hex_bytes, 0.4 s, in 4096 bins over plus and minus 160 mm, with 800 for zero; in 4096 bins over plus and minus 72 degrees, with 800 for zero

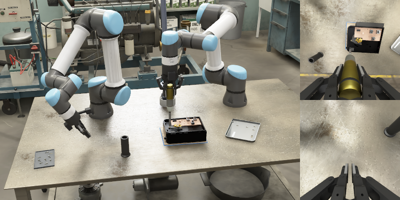R -349 970 1679, 45 86 22, 41 2 -91, 8. L 78 756 1693, 0 100 0, 99 1 15, 37. Camera 1045, -1 43 90, 100 3 0

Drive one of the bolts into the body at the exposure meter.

45A7836547F0631823E4F7F9805814800800800AE2
